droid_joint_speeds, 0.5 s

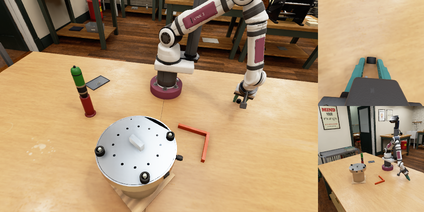R joints -64 46 113 44 44 -155, 46 375 16, -47 19 -87, 36 93 1, 29. Camera 715 33 552, -72 -6 -69, -13 99 5

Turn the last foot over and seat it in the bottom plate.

[0.00, 0.00, 0.00, 0.00, 0.00, 0.00, 1.00]
